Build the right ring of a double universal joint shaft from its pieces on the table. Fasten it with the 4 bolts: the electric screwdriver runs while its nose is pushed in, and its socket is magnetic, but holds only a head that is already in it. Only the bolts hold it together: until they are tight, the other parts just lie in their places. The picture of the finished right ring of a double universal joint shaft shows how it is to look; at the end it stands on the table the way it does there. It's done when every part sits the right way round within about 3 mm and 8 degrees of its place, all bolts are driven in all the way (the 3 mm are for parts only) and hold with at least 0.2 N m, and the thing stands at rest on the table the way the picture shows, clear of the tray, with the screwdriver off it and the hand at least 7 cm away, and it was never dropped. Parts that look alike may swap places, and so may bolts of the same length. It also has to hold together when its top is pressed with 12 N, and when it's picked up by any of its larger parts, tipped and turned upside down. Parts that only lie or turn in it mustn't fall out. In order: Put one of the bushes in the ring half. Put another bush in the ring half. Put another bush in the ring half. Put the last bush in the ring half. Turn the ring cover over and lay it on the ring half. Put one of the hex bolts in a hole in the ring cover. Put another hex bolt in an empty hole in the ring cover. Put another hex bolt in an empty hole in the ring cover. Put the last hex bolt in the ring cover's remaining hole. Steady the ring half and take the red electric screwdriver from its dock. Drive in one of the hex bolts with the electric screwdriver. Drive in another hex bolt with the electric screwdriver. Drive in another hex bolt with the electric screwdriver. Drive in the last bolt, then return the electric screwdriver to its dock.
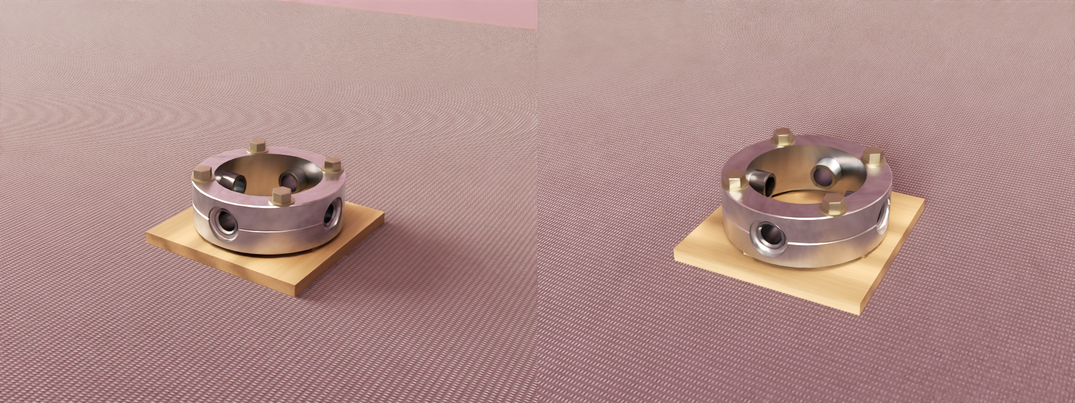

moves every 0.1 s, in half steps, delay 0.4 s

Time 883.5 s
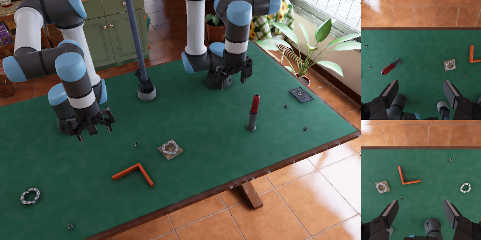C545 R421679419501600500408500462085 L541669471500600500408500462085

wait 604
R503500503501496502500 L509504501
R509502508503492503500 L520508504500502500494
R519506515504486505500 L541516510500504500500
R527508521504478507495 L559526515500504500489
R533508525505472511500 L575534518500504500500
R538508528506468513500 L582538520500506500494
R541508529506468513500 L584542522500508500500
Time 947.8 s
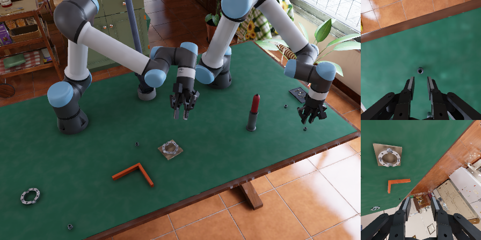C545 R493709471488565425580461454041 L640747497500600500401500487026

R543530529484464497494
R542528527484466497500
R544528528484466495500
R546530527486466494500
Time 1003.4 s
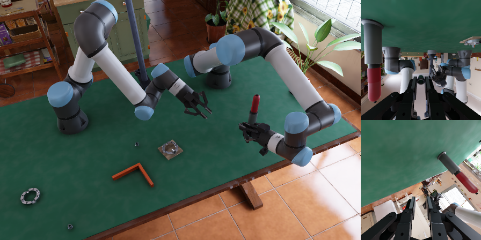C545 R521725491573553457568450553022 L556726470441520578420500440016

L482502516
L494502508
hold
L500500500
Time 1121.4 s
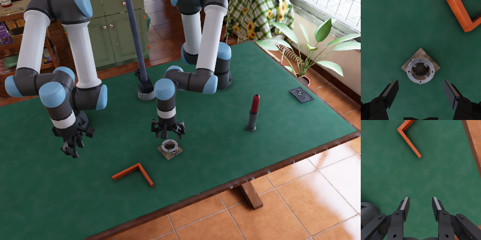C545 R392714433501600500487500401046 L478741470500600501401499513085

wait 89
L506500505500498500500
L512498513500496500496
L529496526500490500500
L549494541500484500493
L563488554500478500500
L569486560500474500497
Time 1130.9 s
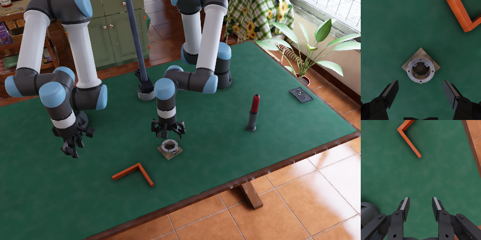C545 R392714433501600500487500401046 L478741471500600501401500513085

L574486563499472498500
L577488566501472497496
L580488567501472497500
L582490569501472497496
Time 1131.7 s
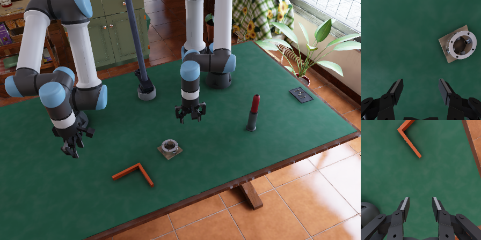C545 R392714433501600500487500401046 L504736494499600499402499480070

L589494558501470497500
L589496556501470497496
L591496551503470497500
L595496543503470497496
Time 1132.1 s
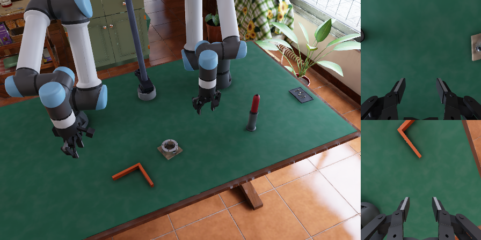C545 R392714433501600500487500401046 L523734508499600499409498460062

L597498541501472497500
L596502545501472497496
L596500545501470497500
L598498545502470499495
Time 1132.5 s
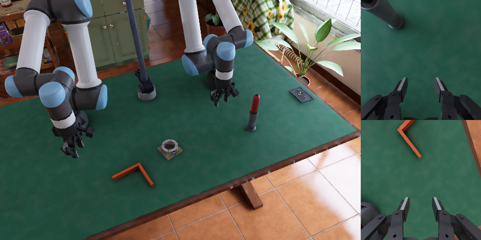C545 R392714433501600500487500401046 L543733520499600499420499440054

L599498542504470499500
L599502542504470499496
L600504540505472503500
L599504536506472506496
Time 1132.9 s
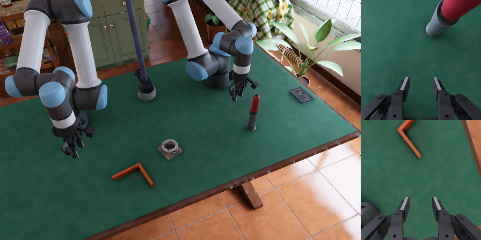C545 R392714433501600500487500401046 L564733530500600499435499424046

L601506533507470510500
L600506532506470513496
L599508528507472517500
L598510524507472521497
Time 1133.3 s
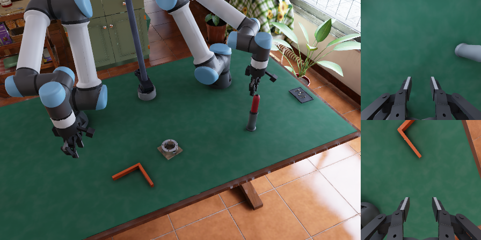C545 R392714433501600500487500401046 L585734540498600500454499411038

L595510521506474525500
L588510514506476525496
L585510511504476526500
L585510511503476529497
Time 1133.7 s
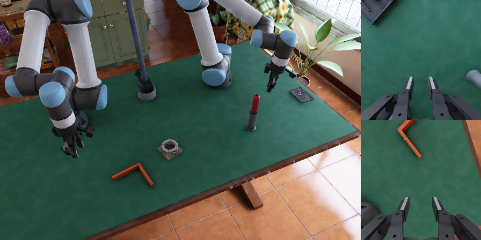C545 R392714433501600500487500401046 L607735547486599503475499403030

L585510511501476529500
L581510510498478528500
L583512512496478528500
L586514515496476528495
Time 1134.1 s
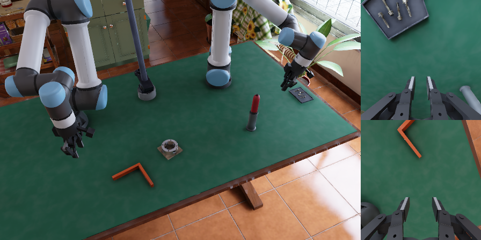C545 R392714433501600500487500401046 L626737550466594502494500400023

L573522513497480524500
L553538509495486518500
L528542504497492511500
L511534501
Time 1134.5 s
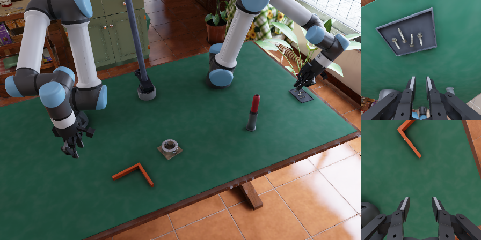C545 R392714433501600500487500401046 L645740553447584494512500401021

L500518500
hold
hold
hold
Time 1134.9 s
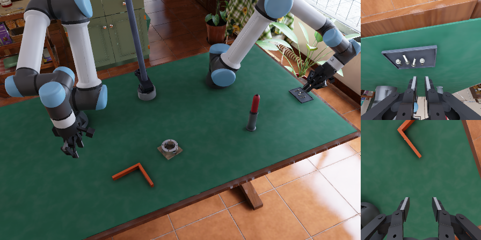C545 R392714433501600500487500401046 L657747555436576485523500403016

hold
hold
hold
hold
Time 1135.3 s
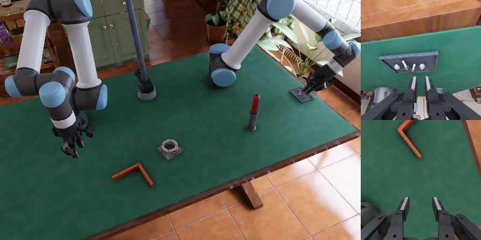C545 R392714433501600500487500401046 L657749555436576485523500403016

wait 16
L501504497
L503508497500498500500
L501516497
L501522497
L501524497
L500516500
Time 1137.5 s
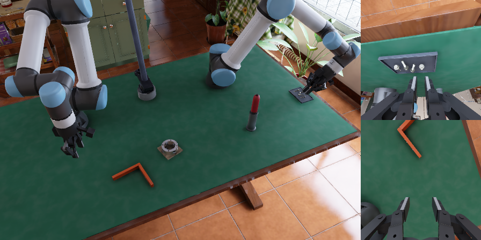C545 R392714433501600500487500401046 L658750555436576485523500403016

L500508500
hold
L501502497
L500500494
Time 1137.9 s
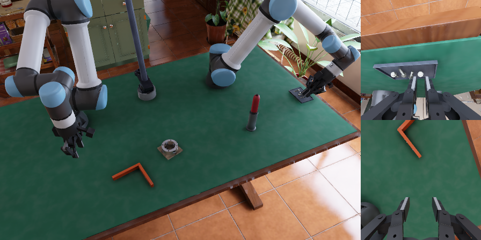C545 R392714433501600500487500401046 L658754555436576485524500403016

L501500491
L503500489
L501500491
hold
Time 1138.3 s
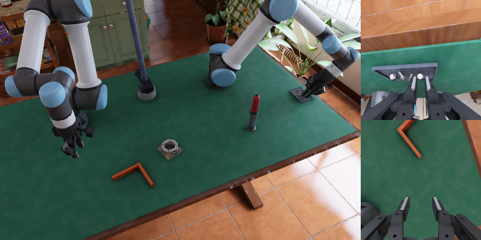C545 R392714433501600500487500401046 L658755554436576485524500403016

hold
hold
hold
hold
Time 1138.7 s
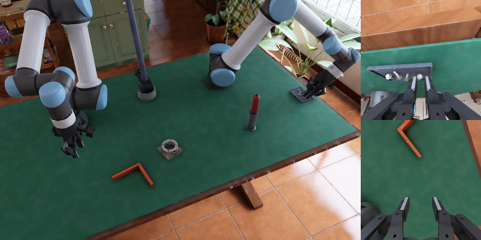C545 R392714433501600500487500401046 L658755552436576485524500403016

hold
hold
hold
hold
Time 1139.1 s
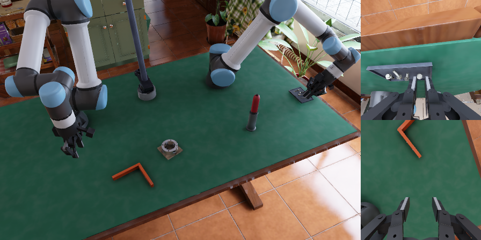C545 R392714433501600500487500401046 L658755552437576485524500403016

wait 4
L500500500500502500500
L500500500500506500500
L500500500500506500500
L500500500500506500500
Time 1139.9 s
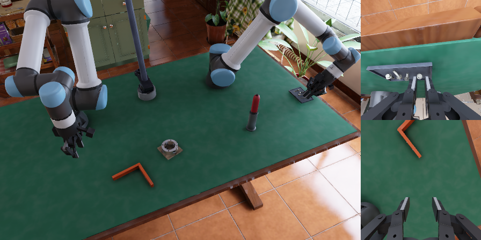C545 R392714433501600500487500401046 L658755552437576485524500403016

L500498500500506500500
L500498500500506500500
L498500501500506500500
L498500501500506500500
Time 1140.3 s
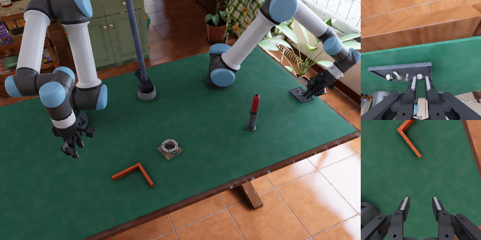C545 R392714433501600500487500401046 L658755552436576487520500402016

L500500500500506500500
L500500500500506500500
L498500501500508500500
L500500500500508500500
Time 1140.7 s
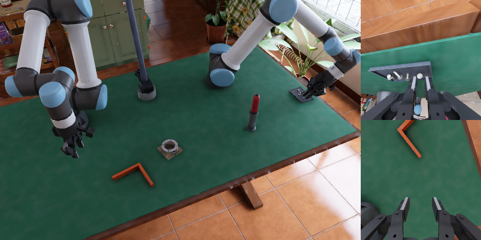C545 R392714433501600500487500401046 L658755552435576490516500401016

L500502500500506500500
L501502502500506500500
L501500502500506500500
L500500500500506500500
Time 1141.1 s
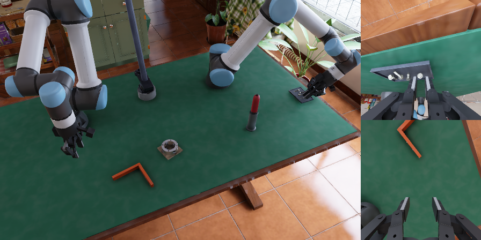C545 R392714433501600500487500401046 L658755552435576493510500401016

L500500500500506500500
L500500500500506500500
L498502501
L498502501500502500500
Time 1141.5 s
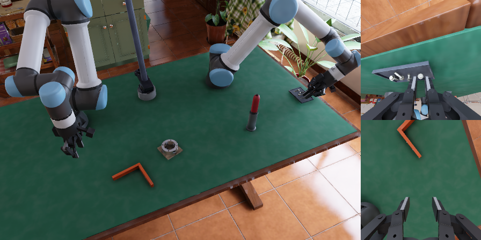C545 R392714433501600500487500401046 L658755553435576496506500400016

L500502500
L500502500
L500502500
hold
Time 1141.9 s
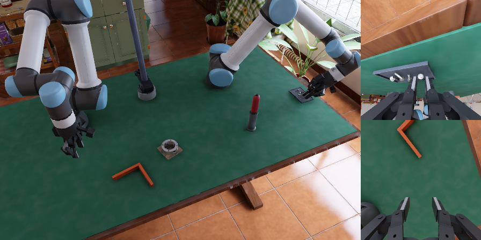C545 R392714433501600500487500401046 L658755553435576498503500400016

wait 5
L500500500500500500491
hold
hold
hold
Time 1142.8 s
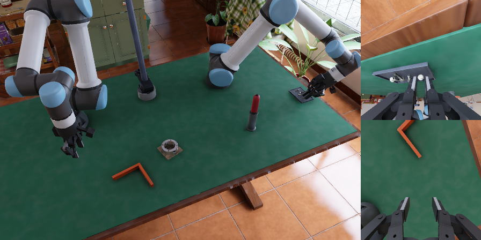C545 R392714433501600500487500401046 L658756553435576498502500400016

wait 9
L500496500
L500486500
L498470501
L494448500499502498500
L475438500501506496500
